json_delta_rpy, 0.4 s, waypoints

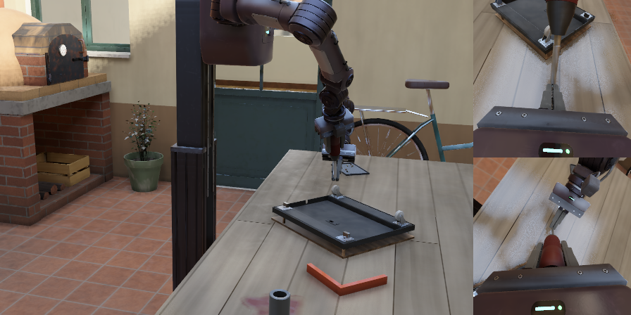R 360 -1 944, 1 50 -86, 83 48 29, 35. L 362 86 818, 0 -72 -70, -100 2 -1, 2. Base. Camera 518 -1747 1367, -26 93 -26, 96 27 1

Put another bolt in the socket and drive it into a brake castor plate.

{"right": {"position": {"x": 0.3, "y": -0.6, "z": 1.5}, "rotation": {"roll": -0.1, "pitch": 0.3, "yaw": 0.2}, "grip": 0.00}, "left": {"position": {"x": 0.7, "y": -0.2, "z": -0.3}, "rotation": {"roll": -0.1, "pitch": 0.0, "yaw": 0.0}, "grip": 0.15}}
